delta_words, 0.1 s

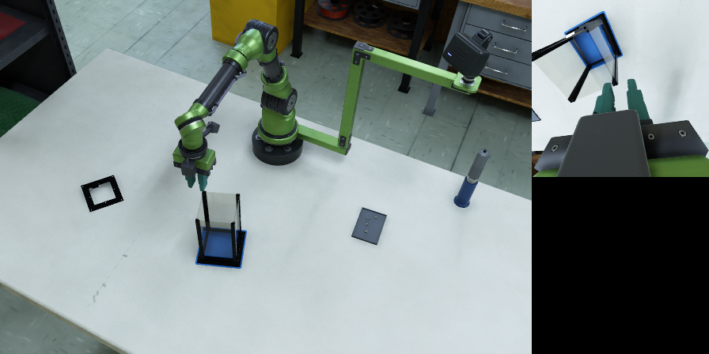R -165 1093 913, -1 100 3, -95 -2 33, 22. Camera 1326, 1 76 65, 100 -1 0

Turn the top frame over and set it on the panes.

R left 45 down 5 away 22 cw 5 open 6
